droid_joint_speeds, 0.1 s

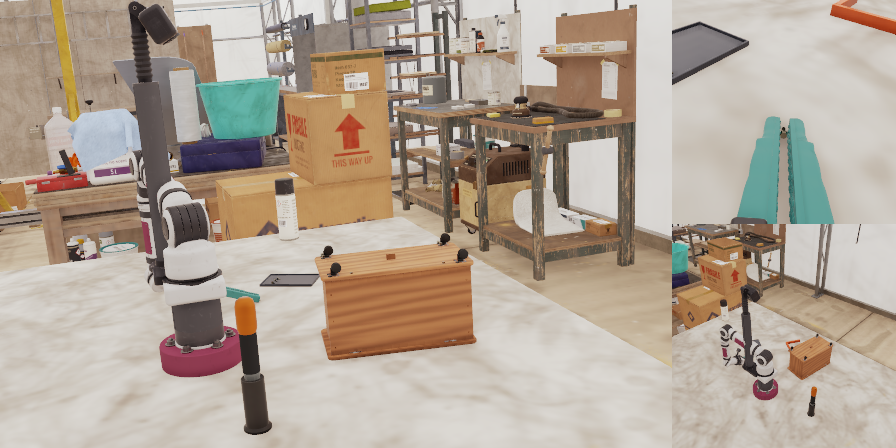R joints -102 66 114 -103 81 -23, 159 321 15, 93 4 -38, 5 -100 0, 6. Camera -60 -1504 608, 23 95 -22, 96 -25 -8

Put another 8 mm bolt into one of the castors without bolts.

[0.08, -0.21, 0.07, 0.10, -0.01, -0.11, 0.99]
